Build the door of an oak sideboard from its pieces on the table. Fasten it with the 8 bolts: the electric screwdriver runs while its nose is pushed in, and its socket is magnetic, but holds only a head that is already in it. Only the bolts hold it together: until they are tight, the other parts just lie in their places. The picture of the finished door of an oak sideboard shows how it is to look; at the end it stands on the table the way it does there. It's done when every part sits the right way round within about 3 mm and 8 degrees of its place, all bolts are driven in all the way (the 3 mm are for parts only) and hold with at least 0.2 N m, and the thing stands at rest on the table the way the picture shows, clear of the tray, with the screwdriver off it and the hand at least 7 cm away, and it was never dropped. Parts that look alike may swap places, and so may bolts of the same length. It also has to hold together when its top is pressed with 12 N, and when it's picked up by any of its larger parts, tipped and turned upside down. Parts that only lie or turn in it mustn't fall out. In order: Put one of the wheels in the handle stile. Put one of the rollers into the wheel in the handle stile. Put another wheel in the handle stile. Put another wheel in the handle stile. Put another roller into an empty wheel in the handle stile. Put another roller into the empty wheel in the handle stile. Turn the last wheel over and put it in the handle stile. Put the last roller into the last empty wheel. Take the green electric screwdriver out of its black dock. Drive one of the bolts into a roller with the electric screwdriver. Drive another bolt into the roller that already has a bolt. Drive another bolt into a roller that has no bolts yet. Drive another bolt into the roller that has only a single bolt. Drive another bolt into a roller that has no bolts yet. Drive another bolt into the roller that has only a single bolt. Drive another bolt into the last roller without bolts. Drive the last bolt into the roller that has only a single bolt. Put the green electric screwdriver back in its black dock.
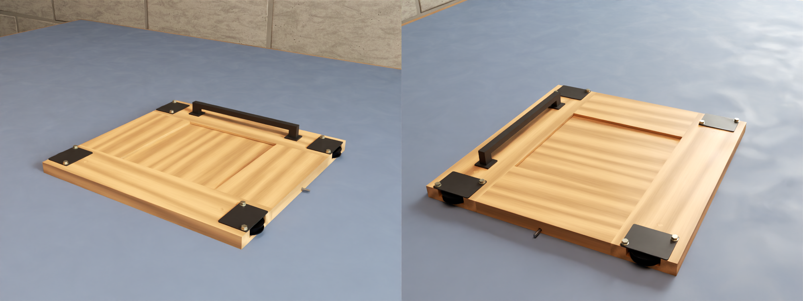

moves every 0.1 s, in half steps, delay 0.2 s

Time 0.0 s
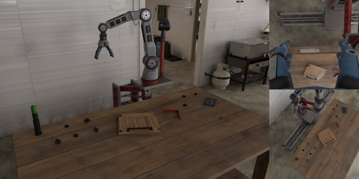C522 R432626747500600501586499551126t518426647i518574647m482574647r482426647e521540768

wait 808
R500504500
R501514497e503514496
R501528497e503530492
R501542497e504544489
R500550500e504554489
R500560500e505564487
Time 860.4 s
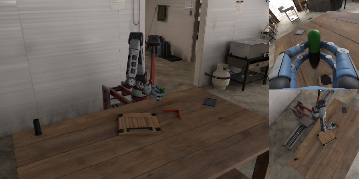C522 R552673647591539511500527404024t519480646i518520645m482520645r482480646e504581706

R598506524516492497500
R600506523514492498500
R602506522513492498500
R601508521514492498500
R601508521514492498500
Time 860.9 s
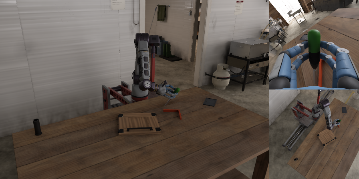C522 R576674653591535522508539408024t519480646i518520645m482520645r482480646e516582702

R602510522514490498500
R602510527515490499500
R602512527515492499500
R601512525513492500500
R601514525513492500500
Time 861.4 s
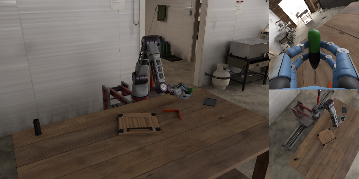C522 R607677660588530536517552416024t519480646i518520645m482520645r482480646e530587697

R601514525513492500500
R599516526513492500500
R599514526513492500500
R602514527513492500500
R603514526513492500500
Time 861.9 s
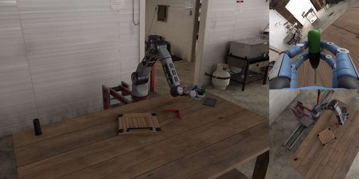C522 R634680668585525547523562425024t519480646i518520645m482520645r482480645e547595693

R602516524514490502500
R601516525514490502500
R597518527514492502500
R588520527512494501500
R578522525512494501500
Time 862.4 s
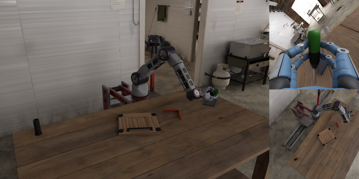C522 R661685675580520557528572436024t519480646i518520645m482520645r482480645e565607691

R566522522509494500500
R551522518507496501500
R528518511
R508518507
R497510504500500500500
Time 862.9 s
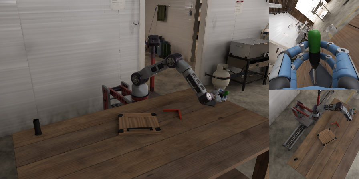C522 R680690682576515564531577444024t519480646i518520645m482520645r482480645e579621690

R498504501t499529485
hold
hold
hold
hold
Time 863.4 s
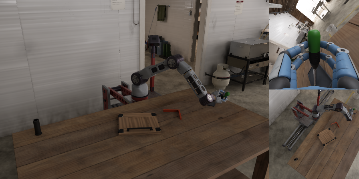C522 R682693683575515564531578445024t518480646i518520645m482520645r482480645e580622690

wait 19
Rt501529485
hold
hold
Rt500529486
hold
R498500501
R496502506503498501500
R495504509
R493504508500498500500
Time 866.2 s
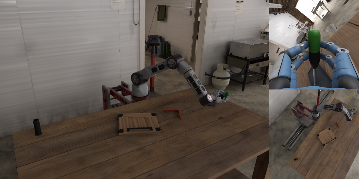C522 R682693683575515564531578445024t519480646i518520645m482520645r482480645e580622690

R492502506
R495502504
R497502504
R497502504
R494502501501502502500
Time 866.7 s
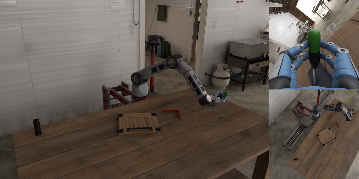C522 R680694685574515565532578446024t519480646i518520645m482520645r482480645e580622691

R487502495500512500500
R477500489500524500500
R471500490500530500500
R469500490500530500500
R469500490500530500500
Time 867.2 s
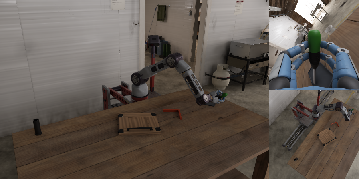C522 R677695684580515558526578444024t519480646i518521645m482520645r482480645e577618692

R468500493500530500500
R468500498500530500500
R471500500500528500500
R481500507500520500500
R493500517498512501500
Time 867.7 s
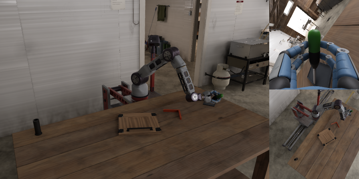C522 R669695681593514533509579439024t519480646i518521645m482520645r482480645e571608696

R502500523498506501500
R508500525
R512502525
R512500525
R512500525
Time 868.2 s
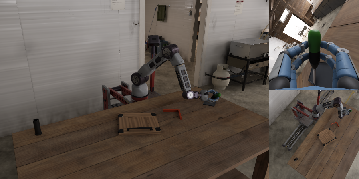C522 R668695685596515522502578438024t519480646i518521645m482520645r482480645e571604701

R512498525
R511498523
R511498523
R509500518
R506500513
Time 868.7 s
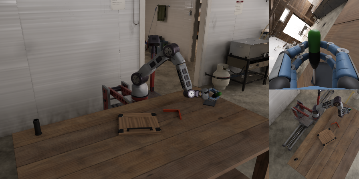C522 R671695692596515522502578438024t519480646i518521645m482520645r482480645e573603705

R503500507
hold
R500498500
hold
hold
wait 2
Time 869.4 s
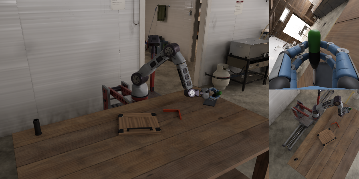C522 R673695695596515522502578438024t519480646i518521645m482520645r482480645e574603707

hold
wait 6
R500500500
hold
hold
hold
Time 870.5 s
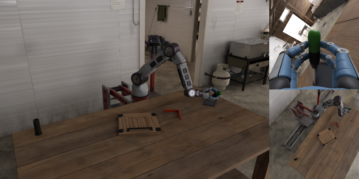C522 R673695695596515522502578438024t519480646i518521645m482520645r482480645e574603707

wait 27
Rt499529486
hold
hold
hold
hold
hold
hold
hold
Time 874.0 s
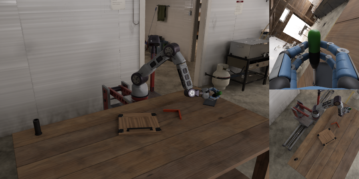C522 R673695695596515522502578438024t518480646i518521645m482520645r482480645e574603707

hold
hold
Rt500529486
hold
Rr500541475
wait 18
R502500504
R502502504500500500500
R501504502503500501500
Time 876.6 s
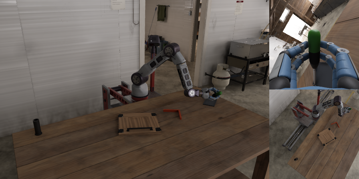C522 R673695695596515522502578438024t518480646i518521645m482520645r482480645e574603707

R501510497508500503500
R504516494513500505500
R504520489516500506500
R504520489516498506500
R505520491516498506500
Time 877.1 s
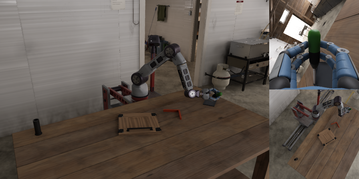C522 R674697695596515523501582443024t518480646i518521645m482520645r482480645e575605706

R503520492517500507500
R502516495513500505500
R501506497507500501500i500459477
hold
R499496503m500460477
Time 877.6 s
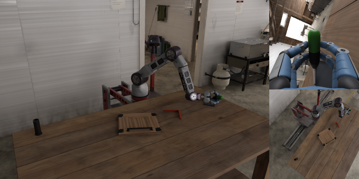C522 R675702692595517526496590456024t518480646i518520645m482520645r482480645e578609703

R499498503
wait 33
Ri499459477m499460477
Ri499459477m499460477
Ri499459477m499460477
R500496500i499459477m499460477
R501492497i499459477m499460477r499540475
R502486495i499459477m499460477r499540475
R500482491i499459477m499460477r499540475
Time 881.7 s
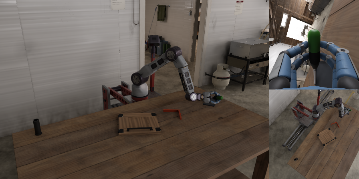C522 R675702692595516526496590457024t518480646i518520645m482521645r482480645e578609703

R492478488m499460477r499540475
R481478484498500501500m499460477r499540475
R462476481493502499500i499459476m499460477r499540475
R441474475490502498500i499459476m499460477r499540475
R421470474488502497500i499459476m499460477r499540475
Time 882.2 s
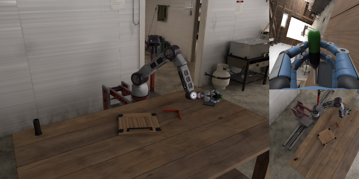C522 R674698690595517526496590457024t518480646i518520645m482521645r482480645e574606703

R409470472487504495500i499459476m499460477r499540475
R405472472485504496500i499459476m499460477r499540475
R404476471485504496500i499459476m499460477r499540475
R405476472485504496500i499459476m499460477r499540475
R406476474486504498500i499459476m499460477r499540475
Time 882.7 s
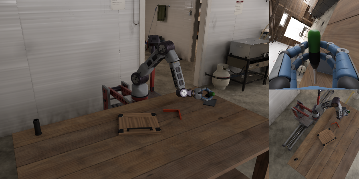C522 R652690683596517521497584446024t518480646i518520645m482521645r482480645e560596701

R406476476484504499500i499459476m499460477r499540475
R405476477483504497500i499459476m499460477r499540475
R404478475485504496500i499459476m499460477r499540475
R402482476485504496500i499459476m499460477r499540475
R400482477485504496500i499459476m499460477r499540475
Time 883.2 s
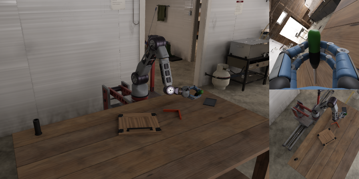C522 R626684676598517514497575434024t518480646i518520645m482521645r482480645e542588701

R400482477484504499500i499459476m499460477r499540475
R401484479484504499500i499459476m499460477r499540475
R402484480486506498500i499459476m499460477r499540475
R401484479486506498500t501529485i499459476m499460477r499540475
R399484475483506497500i499459476m499460477r499540475
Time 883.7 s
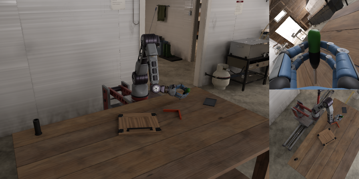C522 R599679670598516507495564424024t518480646i518520645m482521645r482480645e526583703

R398486476483506497500i499459476m499460477r499540475
R397486480484506499500i499459476m499460477r499540475
R398484482484506499500t500529486i499459476m499460477r499540475
R400484481484506499500i499459476m499460477r499540475
R401488479484506499500i499459476m499460477r499540475
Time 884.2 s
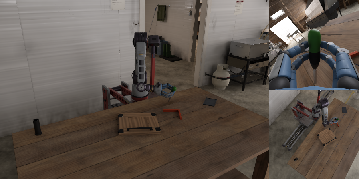C522 R572675664599514499491553415024t519481646i518521645m482520645r482480645e510581706

R400490477484506499500i499459477m499460477r499540476
R398490478484506499500i499459477m499460477r499540476
R398488478484506499500i499459476m499460477r499540475
R399490479483506497500i499459476m499460477r499540475
R399494479483508497500i499459476m499460477r499540475
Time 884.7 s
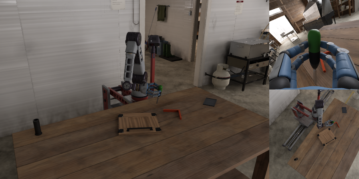C522 R544671659599513491487539409024t519481646i518521645m482520645r482480645e497581708

R397496480484508499500i499459476m499460477r499540475
R397494480484508499500i499459477m499460477r499540476
R399496479484508499500i499459477m499460477r499540476
R400498481484508499500i499459477m499460477r499540476
R399498484484508499500i499459476m499460477r499540475
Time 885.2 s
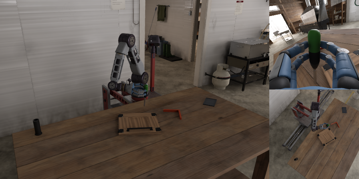C522 R517669654598509482480525405024t519481646i518520645m482520645r482480645e483584708

R400498486484508499500i499459476m499460477r499540475
R401498483484510499500i499459477m499460477
R404498479484510499500i499459477m499460477r499540476
R411502481487508500500i499459477m499460477r499540476
R422506484488506499500m499460477
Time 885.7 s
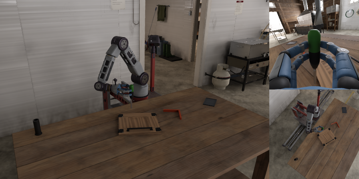C522 R490669650596505473473511404024t519481646i518520645m482520645r482480645e469590707

R437510488488506499500i499459476m499460477r499540475
R451512490491506500500i499459476m499460477r499540475
R471516494496504500500m499460477
R488518497m499460477
R497514499m499460477
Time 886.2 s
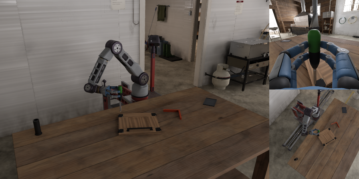C522 R472670646595502468468501405024t519481646i518520645m482520645r482480645e457597705

Rm499460477
Rm499460477
Rm499460477
Rm499460477
Rm499460477
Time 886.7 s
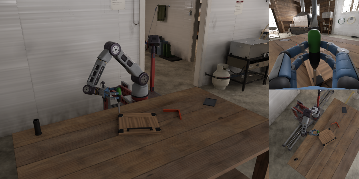C522 R469674646594501467467500406024t519481646i518520645m482520645r482480645e455599704

Rm499460477
Rm499460477
hold
hold
hold
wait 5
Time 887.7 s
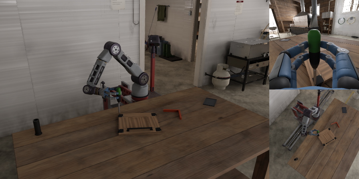C522 R469674646594501467467500406024t519481646i518520645m482520645r482480645e455599704

hold
hold
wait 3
Rr500540476
hold
hold
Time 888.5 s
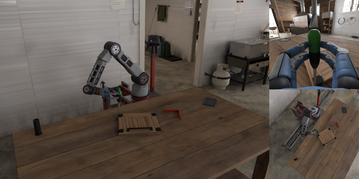C522 R469674646594501467467500406024t519481646i518520645m482520645r482480645e455599704

hold
hold
hold
hold
hold
hold
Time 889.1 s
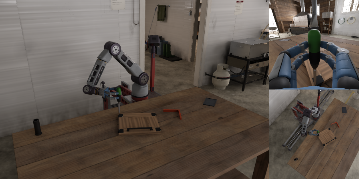C522 R469674646594501467467500406024t519481646i518520645m482520645r482480645e455599704

hold
hold
hold
hold
hold
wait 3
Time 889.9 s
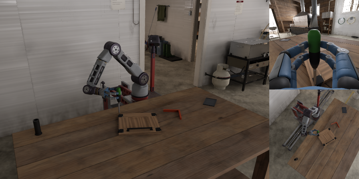C522 R469674646594501467467500406024t519481646i518520645m482520645r482480645e455599704

hold
R502502499
R502506499t499529486
R499506498
hold
R500502500
R500502500
R500504500
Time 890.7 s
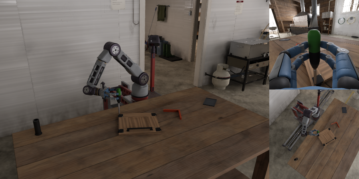C522 R469675646594501467467500406024t518480646i518520645m482520645r482480645e455600704

R500504500
R500500500
R500498500
hold
hold
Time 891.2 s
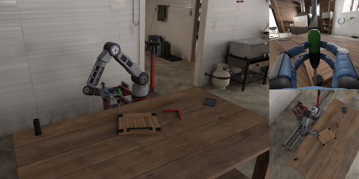C522 R469675646594501467467500406024t518480646i518520645m482520645r482480645e454600704

hold
hold
hold
hold
hold
hold
hold
hold
hold
Rt501529486
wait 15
R500498500
R500496500t499529486
hold
hold
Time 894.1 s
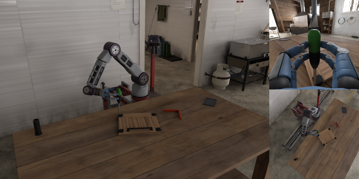C522 R469675646594501467467500406024t519481646i518520645m482520645r482480645e454600704

hold
R500500500
R498502501
R498504501
hold
R500502500
hold
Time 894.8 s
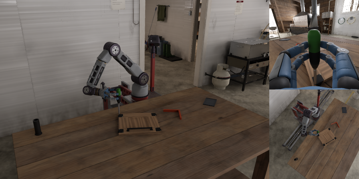C522 R469675646594501467467500406024t518480646i518520645m482520645r482480645e454600704

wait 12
Rt501529485i499459476r499540476
Ri499459476r499540476
Ri499459476r499540476
Ri499459476m499460477r499540476
Ri499459476m499460477r499540476
hold
hold
hold
Rt499529486
hold
hold
R500500500
R500498500
R502498499
hold
hold
R501500502
R501502502
R500504500
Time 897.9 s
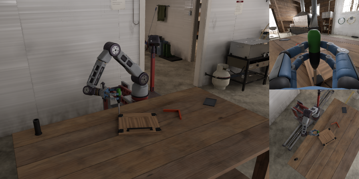C522 R469675646594501467467500406024t518480646i518520645m482520645r482480645e454600704

Ri499459476r499540476
Ri499459476r499540476
Ri499459476r499540476
Ri499459476r499540476
Ri499459476r499540476
Ri499459476r499540476
Ri499459476r499540476
Ri499459476r499540476
Ri499459476r499540476
Ri499459476r499540476
Ri499459476r499540476
Ri499459476r499540476
Ri499459476r499540476
Ri499459476r499540476
Ri499459476r499540476
Ri499459476r499540476
Ri499459476r499540476
Ri499459476m499460476r499540476
Ri499459476m499460476r499540476
Ri499459476r499540476
Ri499459476r499540476
Ri499459476m499460476r499540476
Rt501529485i499459476m499460476r499540476
Ri499459476m499460476r499540476
Ri499459476m499460476r499540476
Ri499459476m499460476r499540476
R500504500500500500500i499459476m499460476r499540476
Ri499459476r499540476
R500502500t499529486i499459476m499460477r499540476
R502498499i499459476m499460477r499540476
R502496499i499459476r499540476
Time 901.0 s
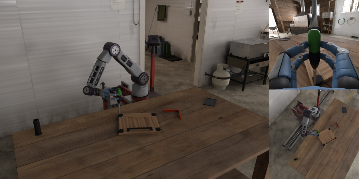C522 R469675646594501467467499406024t519481646i518520645m482520645r482480645e454600704

Ri499459476r499540476
Ri499459476r499540476
R498500501i499459476r499540476
R498504501i499459476r499540476
R500506500i499459476r499540476
R500506500i499459476r499540476
